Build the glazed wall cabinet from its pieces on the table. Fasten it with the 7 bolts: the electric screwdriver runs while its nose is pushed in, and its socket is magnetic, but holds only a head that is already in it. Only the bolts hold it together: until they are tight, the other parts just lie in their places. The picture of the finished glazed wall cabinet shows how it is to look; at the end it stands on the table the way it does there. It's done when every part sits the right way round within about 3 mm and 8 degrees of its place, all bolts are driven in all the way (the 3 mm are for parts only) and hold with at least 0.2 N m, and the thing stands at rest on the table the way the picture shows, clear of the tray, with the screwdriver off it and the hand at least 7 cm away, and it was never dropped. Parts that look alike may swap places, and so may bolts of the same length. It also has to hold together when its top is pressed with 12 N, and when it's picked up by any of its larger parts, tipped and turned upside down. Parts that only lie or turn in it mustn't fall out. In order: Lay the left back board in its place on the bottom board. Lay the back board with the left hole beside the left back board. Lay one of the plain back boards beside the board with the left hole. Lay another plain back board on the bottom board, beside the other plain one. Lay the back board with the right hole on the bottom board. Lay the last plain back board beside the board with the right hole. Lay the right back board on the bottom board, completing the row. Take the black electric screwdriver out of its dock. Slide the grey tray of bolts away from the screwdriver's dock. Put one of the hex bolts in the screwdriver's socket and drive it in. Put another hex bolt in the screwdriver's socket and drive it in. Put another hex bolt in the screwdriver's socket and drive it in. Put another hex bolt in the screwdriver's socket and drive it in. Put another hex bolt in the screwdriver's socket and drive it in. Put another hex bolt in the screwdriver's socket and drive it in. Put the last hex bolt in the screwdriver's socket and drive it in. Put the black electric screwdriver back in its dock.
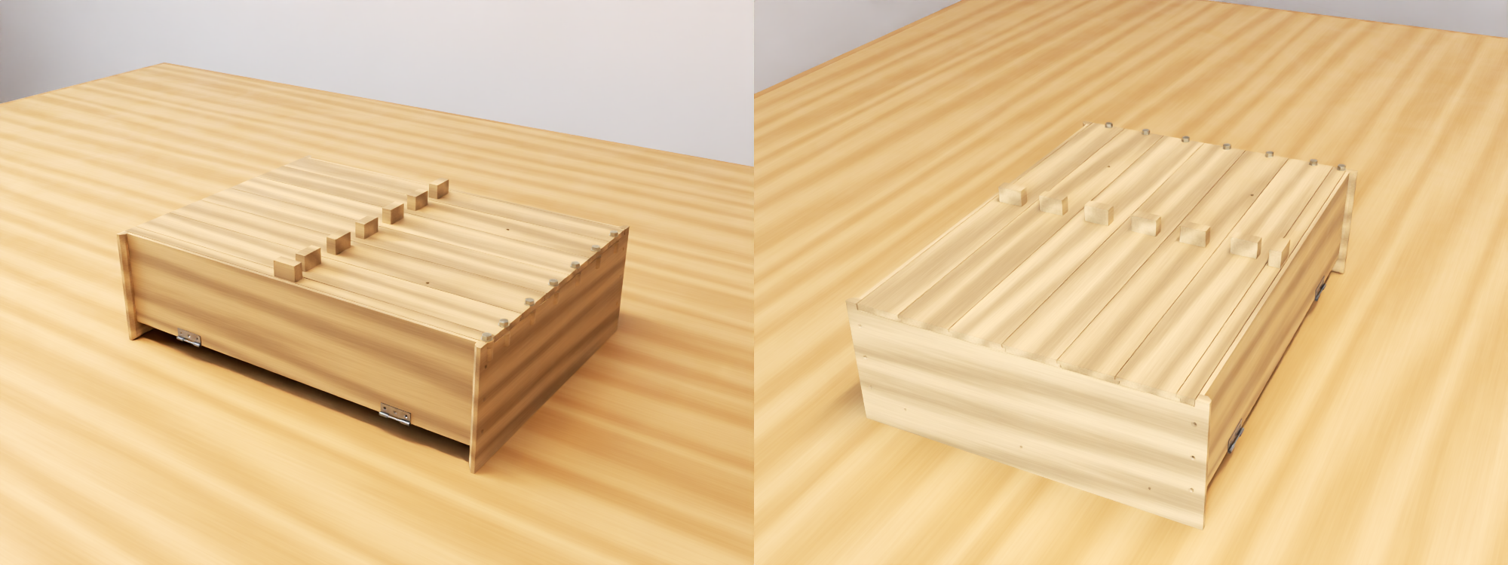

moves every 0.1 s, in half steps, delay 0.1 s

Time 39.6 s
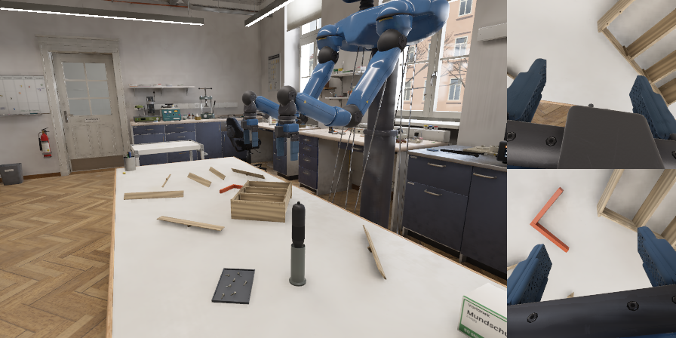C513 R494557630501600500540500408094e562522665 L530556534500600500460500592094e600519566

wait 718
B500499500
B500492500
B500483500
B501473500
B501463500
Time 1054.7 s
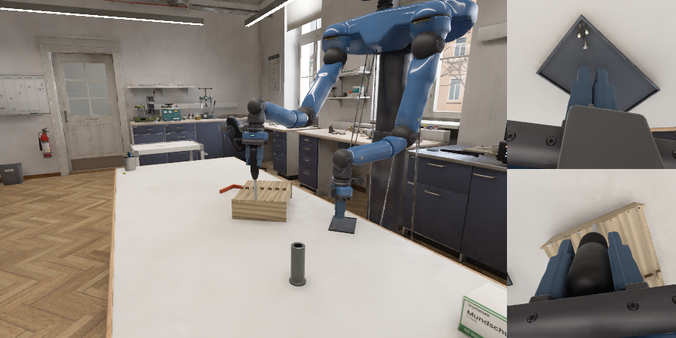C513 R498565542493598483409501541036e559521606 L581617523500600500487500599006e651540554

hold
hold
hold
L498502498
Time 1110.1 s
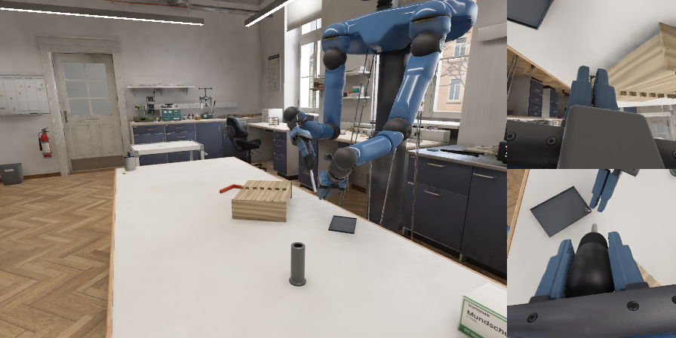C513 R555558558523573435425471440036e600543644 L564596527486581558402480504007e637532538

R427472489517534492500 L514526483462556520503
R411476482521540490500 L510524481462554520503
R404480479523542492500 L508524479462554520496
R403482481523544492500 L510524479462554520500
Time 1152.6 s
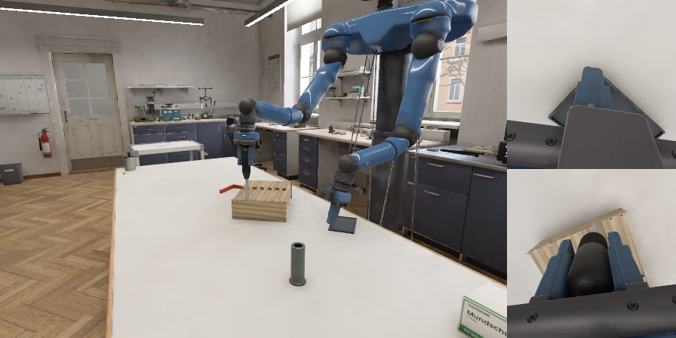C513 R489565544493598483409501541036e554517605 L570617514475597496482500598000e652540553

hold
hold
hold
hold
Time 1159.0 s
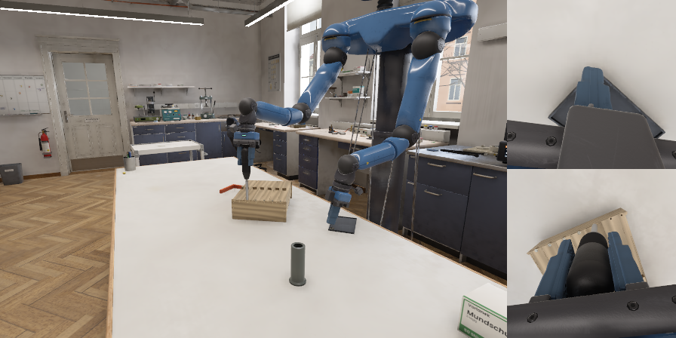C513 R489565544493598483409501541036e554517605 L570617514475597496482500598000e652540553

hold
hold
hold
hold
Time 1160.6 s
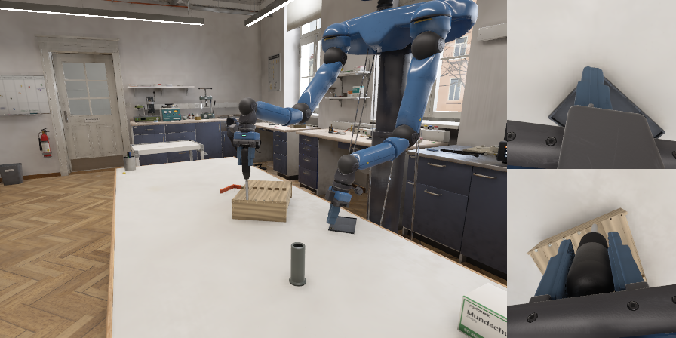C513 R489565544493598483409501541036e554517605 L570617514475597496482500598000e652540553

hold
hold
hold
hold
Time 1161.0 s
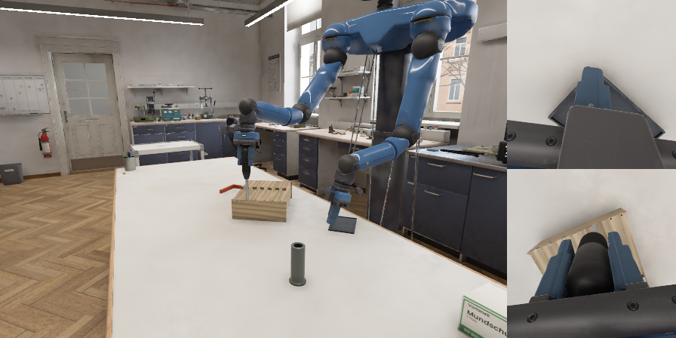C513 R489565544493598483409501541036e554517605 L570617514475597496482500598000e652540553

hold
hold
hold
hold
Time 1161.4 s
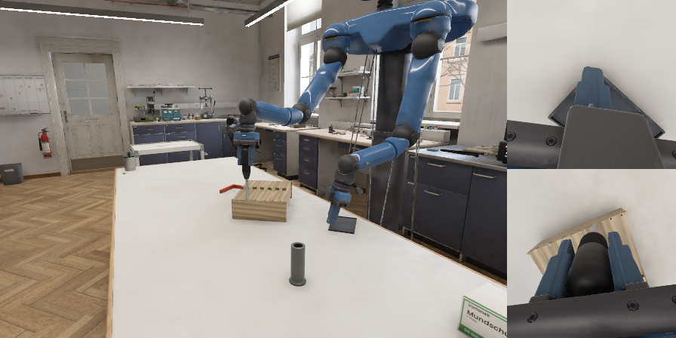C513 R489565544493598483409501541036e554517605 L570617514475597496482500598000e652540553

hold
hold
hold
hold
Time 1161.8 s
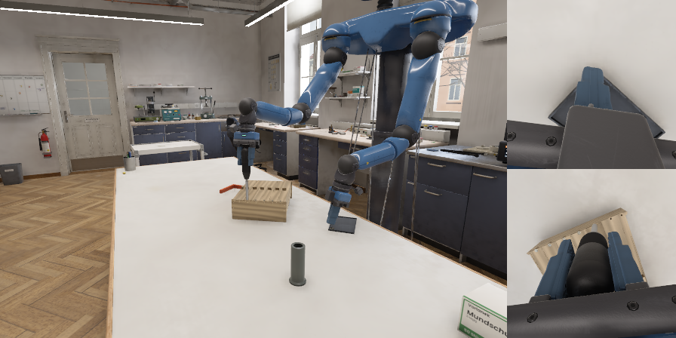C513 R489565544493598483409501541036e554517605 L570617514475597496482500598000e652540553

L498504498
L498514498500498500500
L496522496
L496522498
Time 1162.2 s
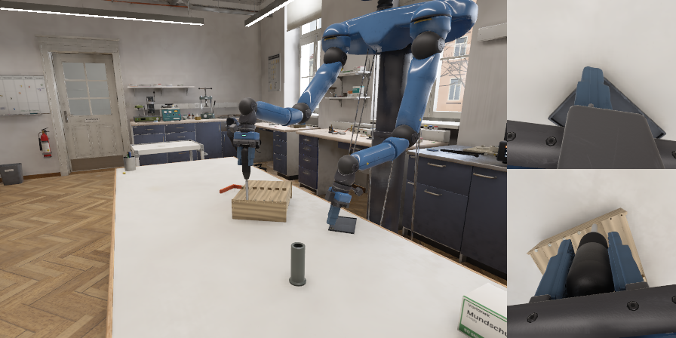C513 R489565544493598483409501541036e554517605 L570619514475597495482500598000e652540553

L498516500
L500512500
L504510500
L508504503
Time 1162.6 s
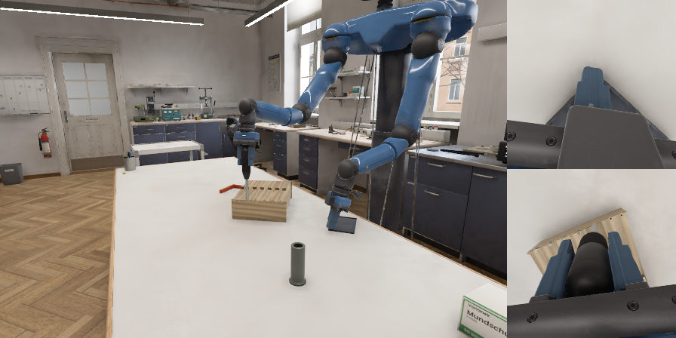C513 R489565544493598483409501541036e554517605 L570622514475597495482500598000e651540553

L512502503
L514504501
L516504502
L518504504
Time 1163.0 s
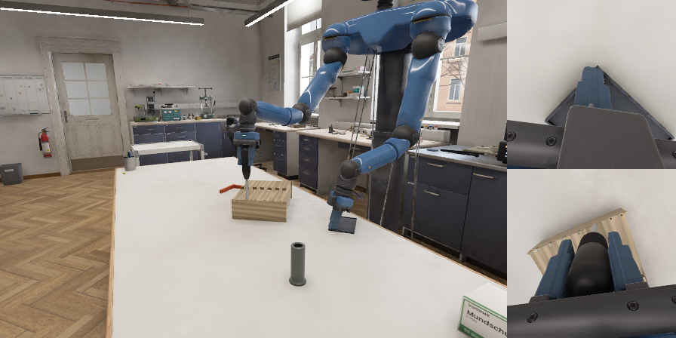C513 R489565544493598483409501541036e554517605 L573622515475597495482500598000e654541554

L518504504
L518504502
L518504502
L518504504
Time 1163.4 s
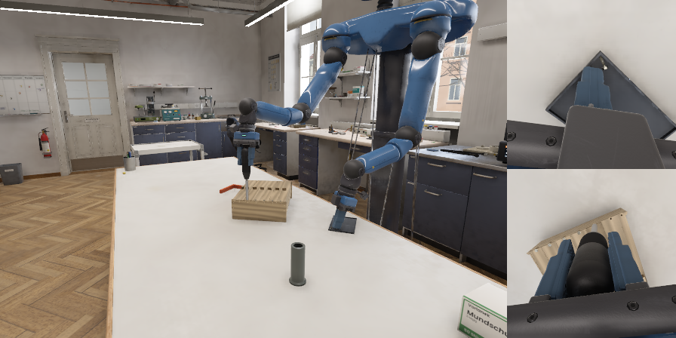C513 R489565544493598483409501541036e554517605 L577622516475597495482500598000e658542556

L518502504
L516498504
L510492503500498496514
L502484502503498488506
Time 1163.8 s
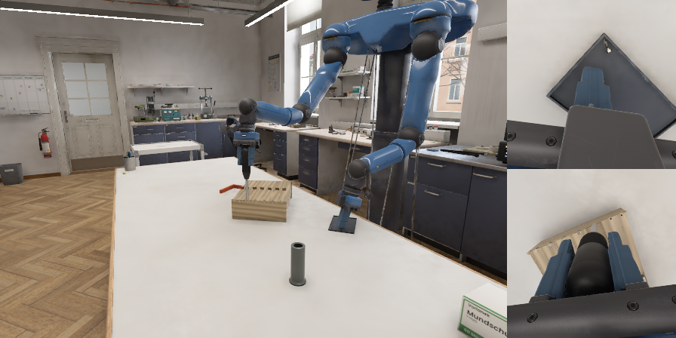C513 R489565544493598483409501541036e554517605 L581621517475597495481500598000e662542558

L496484502504500478509
L492492503507502467500
L493498505508500463500
L494498501504500476500
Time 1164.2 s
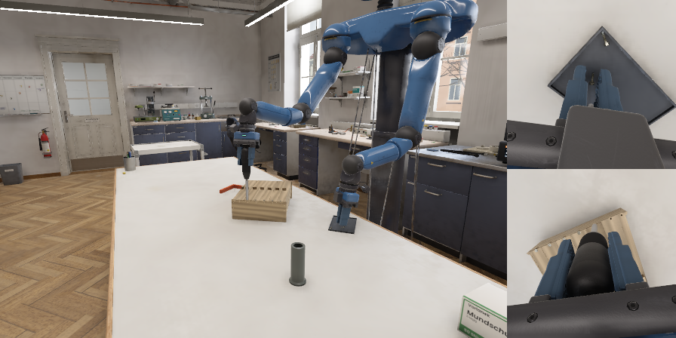C513 R489565544493598483409501541036e554517605 L581619518493600499481500598007e651540553

hold
hold
hold
hold
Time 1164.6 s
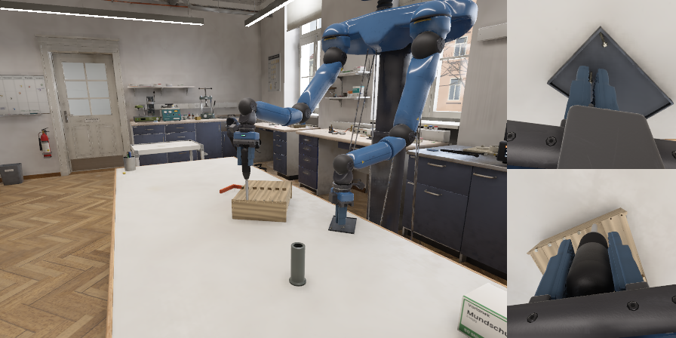C513 R489565544493598483409501541036e554517605 L580618518500600500481500598008e649539552

L498502500
hold
hold
hold
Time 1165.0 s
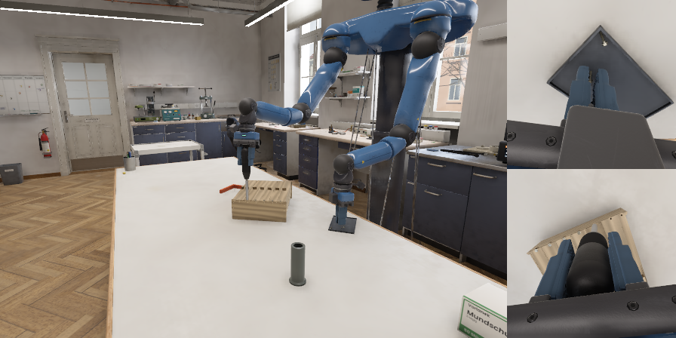C513 R489565544493598483409501541036e554517605 L580618518500600500481500598008e649539552

hold
hold
hold
hold
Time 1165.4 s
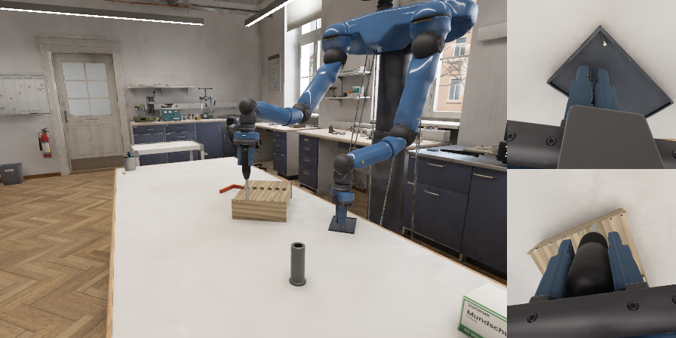C513 R489565544493598483409501541036e554517605 L581618518500600500481500598008e649539552

hold
hold
hold
hold
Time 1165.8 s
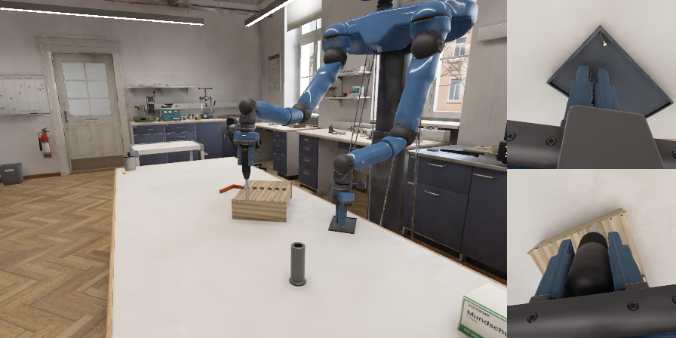C513 R489565544493598483409501541036e554517605 L581618518500600500481500598008e649539552

hold
hold
hold
hold
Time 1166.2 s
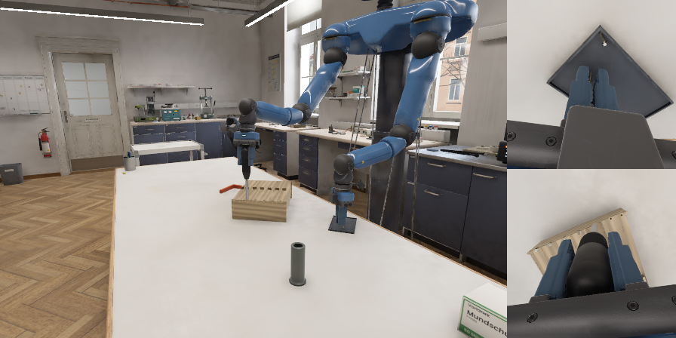C513 R489565544493598483409501541036e554517605 L581618518500600500481500598008e649539552

hold
hold
hold
hold
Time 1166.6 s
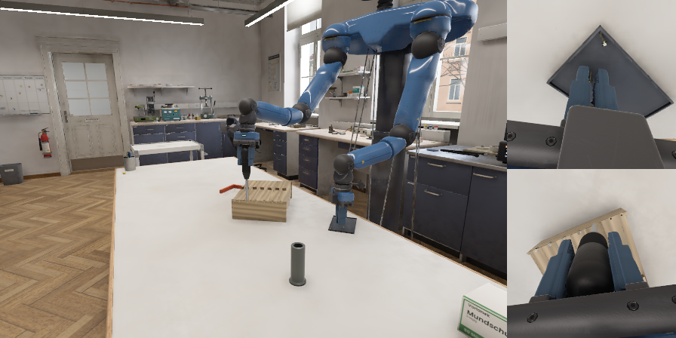C513 R489565544493598483409501541036e554517605 L581618518500600500481500598008e649539552

hold
hold
hold
hold
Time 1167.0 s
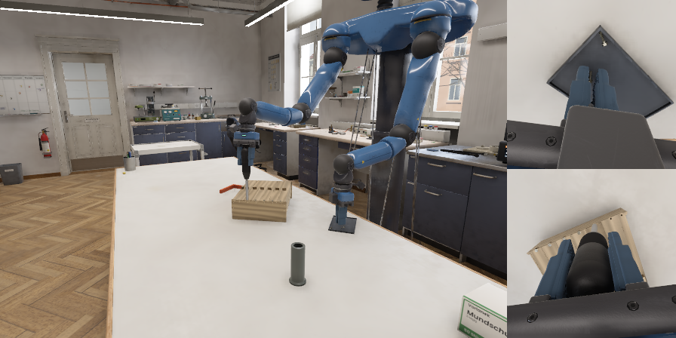C513 R489565544493598483409501541036e554517605 L581618518500600500481500598008e649539552

hold
hold
hold
hold
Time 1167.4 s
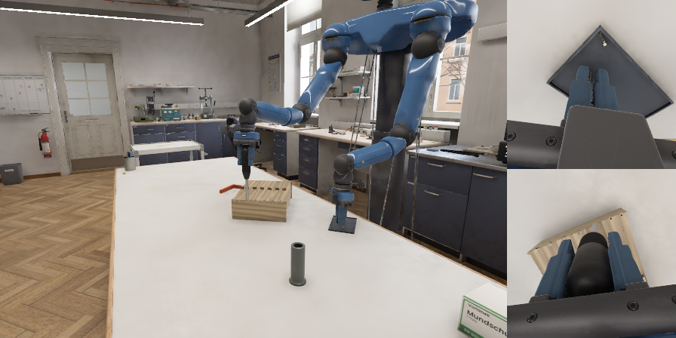C513 R489565544493598483409501541036e554517605 L581618518500600500481500598008e649539552

hold
hold
hold
hold
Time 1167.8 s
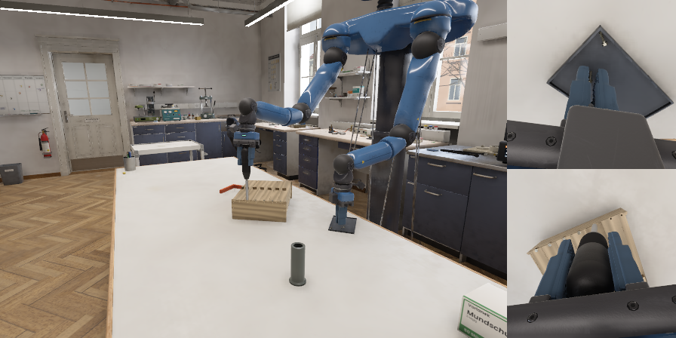C513 R489565544493598483409501541036e554517605 L581618518500600500481500598008e649539552

hold
hold
hold
hold
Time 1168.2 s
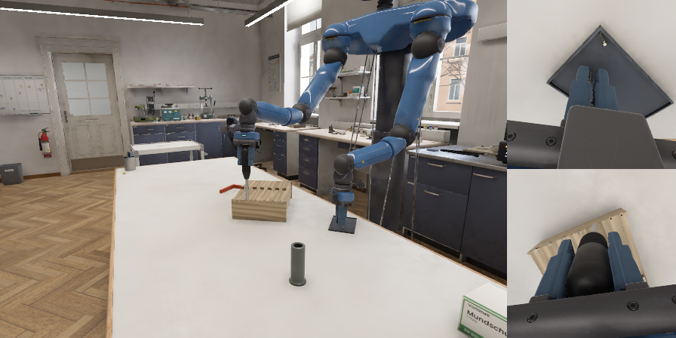C513 R489565544493598483409501541036e554517605 L581618518500600500481500598008e649539552

hold
hold
hold
hold
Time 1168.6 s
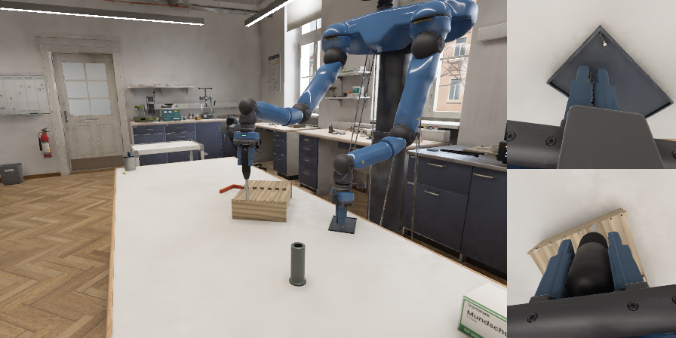C513 R489565544493598483409501541036e554517605 L581618518500600500481500598008e649539552

hold
hold
hold
hold
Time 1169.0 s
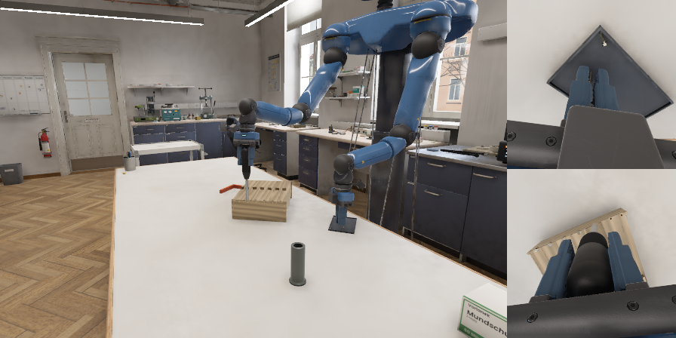C513 R489565544493598483409501541036e554517605 L581618518500600500481500598008e649539552

hold
hold
hold
hold
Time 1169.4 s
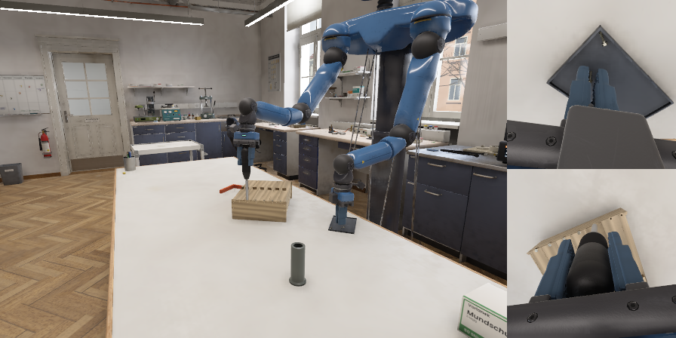C513 R489565544493598483409501541036e554517605 L581618518500600500481500598008e649539552

hold
hold
hold
hold
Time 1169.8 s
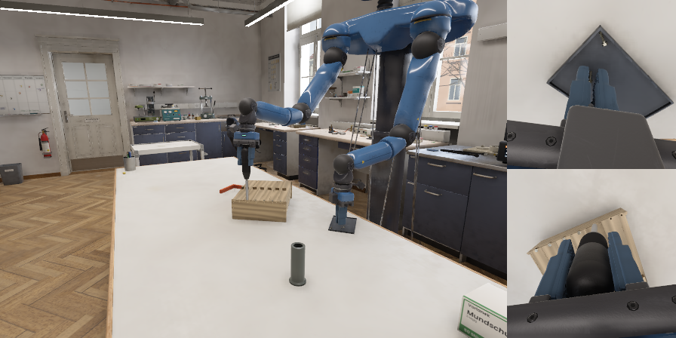C513 R489565544493598483409501541036e554517605 L581618518500600500481500598008e649539552

hold
hold
hold
hold
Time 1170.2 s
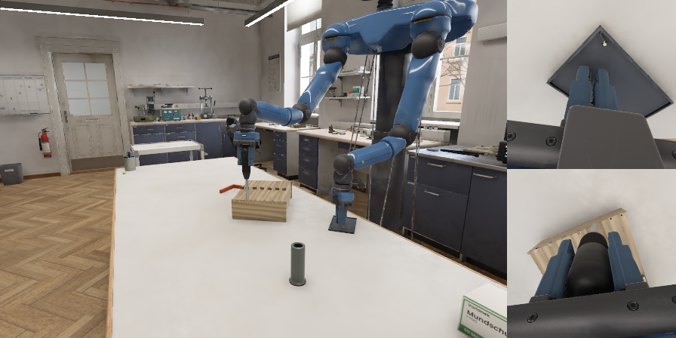C513 R489565544493598483409501541036e554517605 L581618518500600500481500598008e649539552

hold
hold
hold
hold
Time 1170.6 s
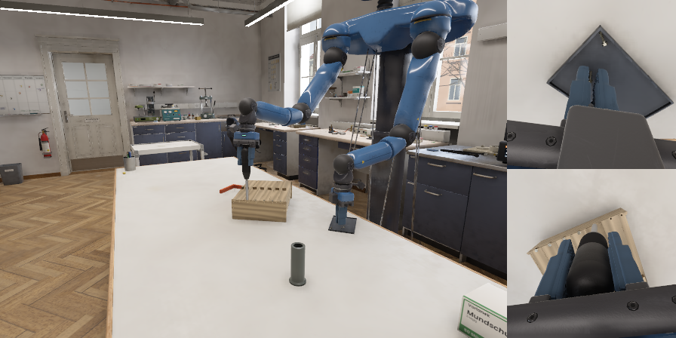C513 R489565544493598483409501541036e554517605 L581618518500600500481500598008e649539552

hold
hold
hold
hold
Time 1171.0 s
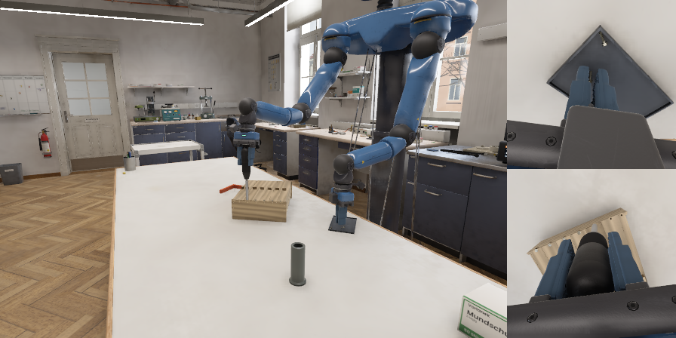C513 R489565544493598483409501541036e554517605 L581618518500600500481500598008e649539552

hold
hold
hold
hold
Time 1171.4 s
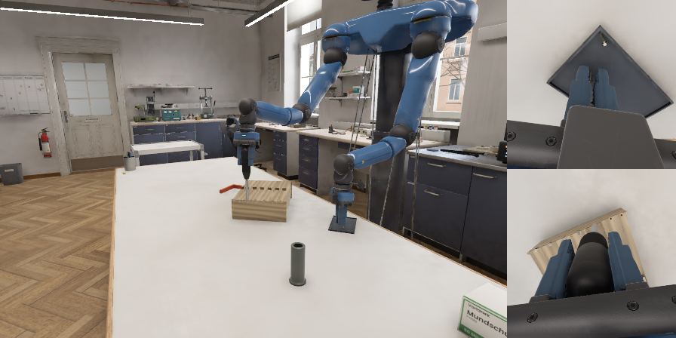C513 R489565544493598483409501541036e554517605 L581618518500600500481500598008e649539552

hold
hold
hold
hold
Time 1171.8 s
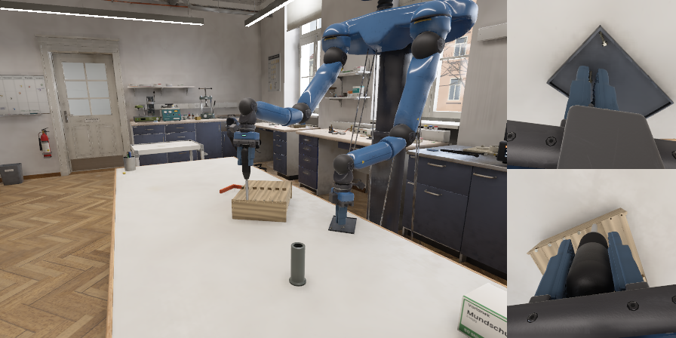C513 R489565544493598483409501541036e554517605 L581618518500600500481500598008e649539552

hold
hold
hold
hold
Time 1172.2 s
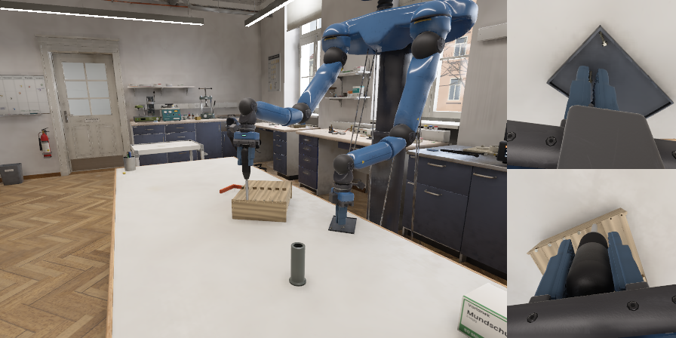C513 R489565544493598483409501541036e554517605 L581618518500600500481500598008e649539552

hold
hold
hold
hold
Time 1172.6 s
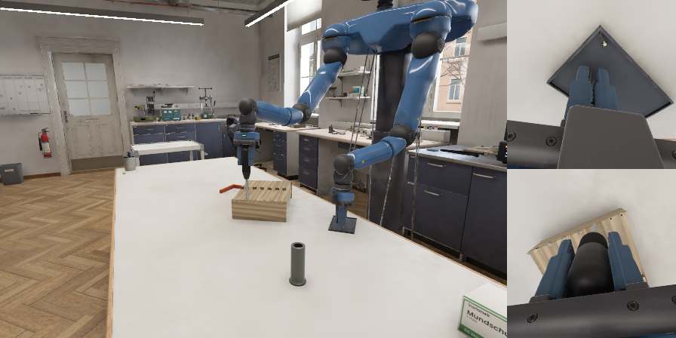C513 R489565544493598483409501541036e554517605 L581618518500600500481500598008e649539552

hold
hold
hold
hold
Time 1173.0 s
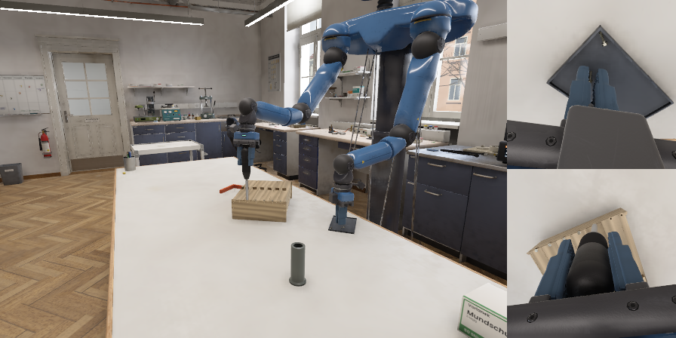C513 R489565544493598483409501541036e554517605 L581618518500600500481500598008e649539552

hold
hold
hold
hold
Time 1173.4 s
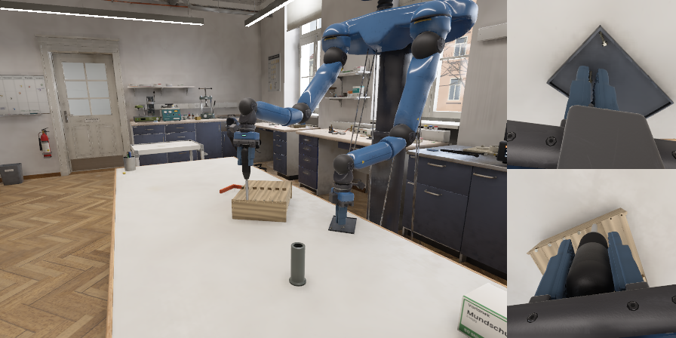C513 R489565544493598483409501541036e554517605 L581618518500600500481500598008e649539552

hold
hold
hold
hold
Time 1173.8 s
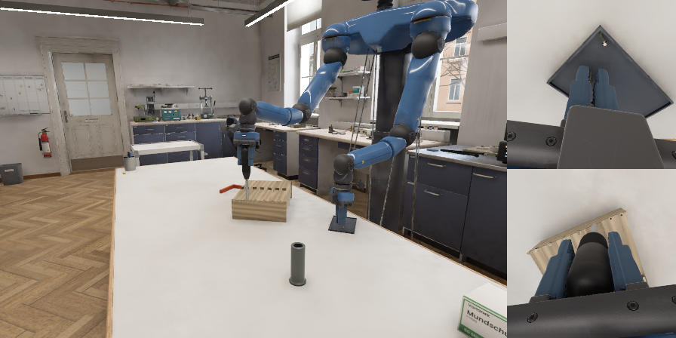C513 R489565544493598483409501541036e554517605 L581618518500600500481500598008e649539552

hold
hold
hold
hold
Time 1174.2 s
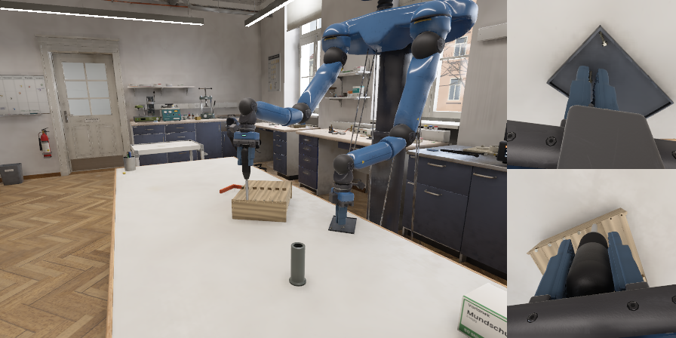C513 R489565544493598483409501541036e554517605 L581618518500600500481500598008e649539552

hold
hold
hold
hold
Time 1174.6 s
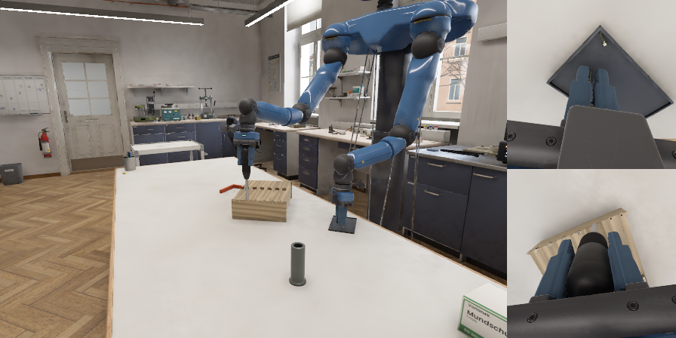C513 R489565544493598483409501541036e554517605 L581618518500600500481500598008e649539552

hold
hold
hold
hold
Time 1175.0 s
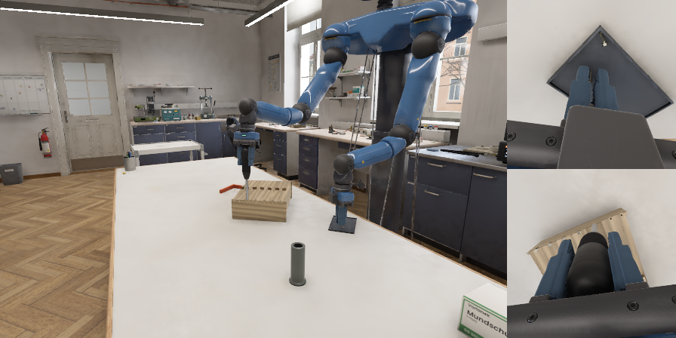C513 R489565544493598483409501541036e554517605 L581618518500600500481500598008e649539552

hold
hold
hold
hold
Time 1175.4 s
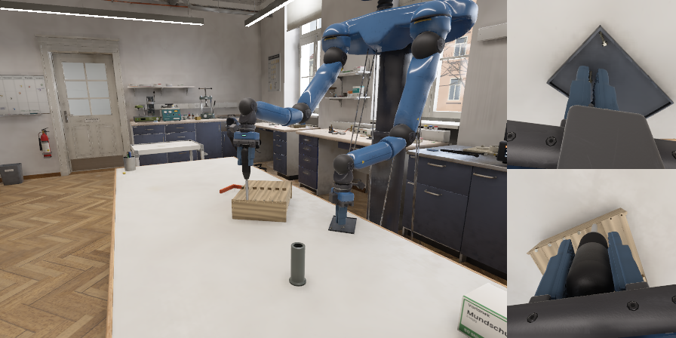C513 R489565544493598483409501541036e554517605 L581618518500600500481500598008e649539552

hold
hold
hold
hold
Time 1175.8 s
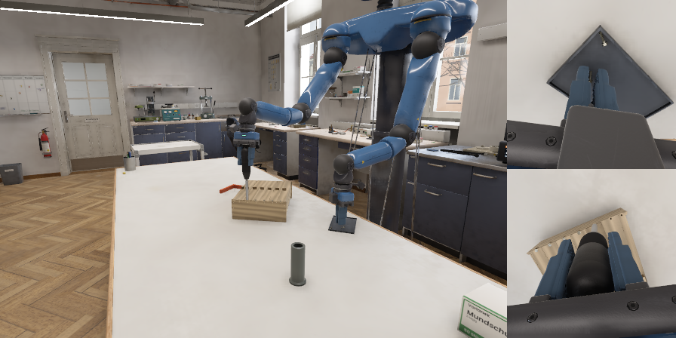C513 R489565544493598483409501541036e554517605 L581618518500600500481500598008e649539552

hold
hold
hold
hold
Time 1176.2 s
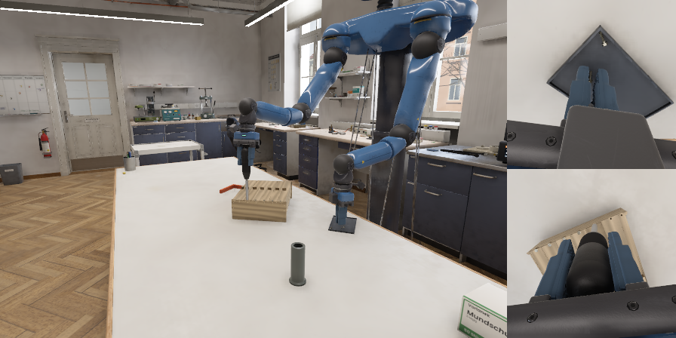C513 R489565544493598483409501541036e554517605 L581618518500600500481500598008e649539552

hold
hold
hold
hold
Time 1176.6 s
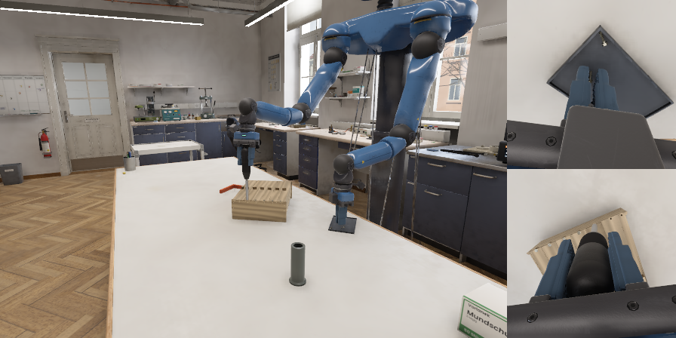C513 R489565544493598483409501541036e554517605 L581618518500600500481500598008e649539552

hold
hold
hold
hold
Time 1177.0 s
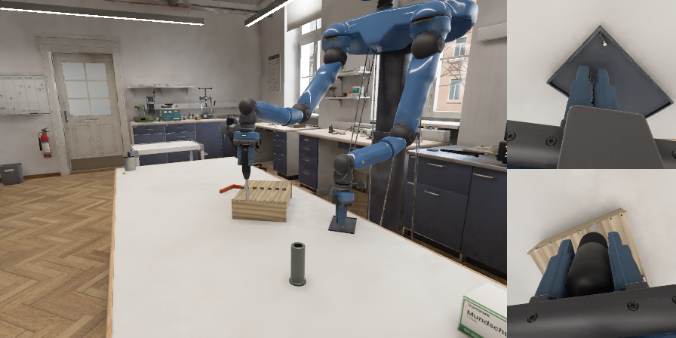C513 R489565544493598483409501541036e554517605 L581618518500600500481500598008e649539552

hold
hold
hold
hold
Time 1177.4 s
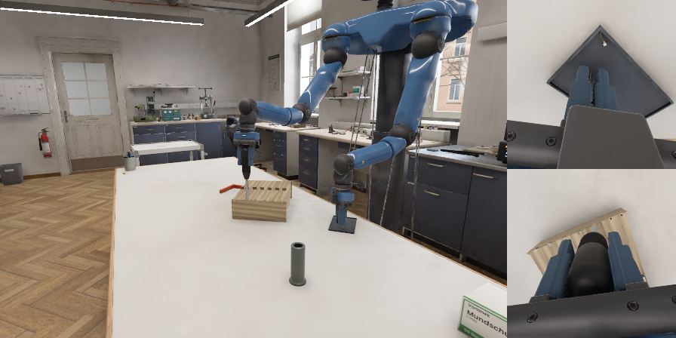C513 R489565544493598483409501541036e554517605 L581618518500600500481500598008e649539552

hold
hold
hold
hold
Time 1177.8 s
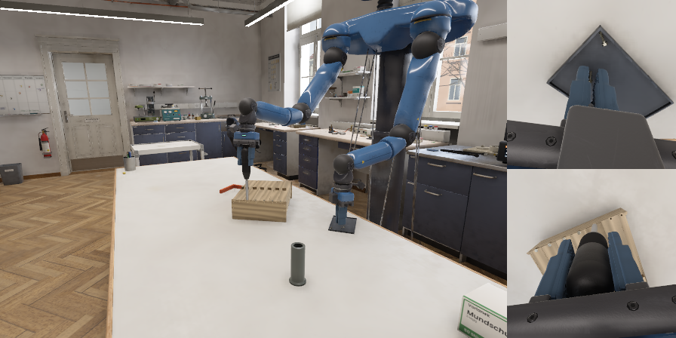C513 R489565544493598483409501541036e554517605 L581618518500600500481500598008e649539552

hold
hold
hold
hold
